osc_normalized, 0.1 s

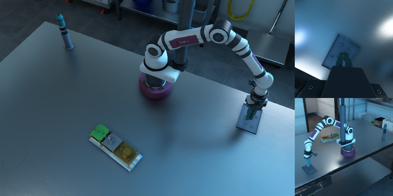R 4 490 41, 9 7 -99, 43 -90 -3, 6. Camera 804 348 1128, -52 -25 -82, -44 90 0

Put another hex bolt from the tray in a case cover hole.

[0.154, -0.034, 0.013, -0.003, -0.072, 0.091, 1.00]
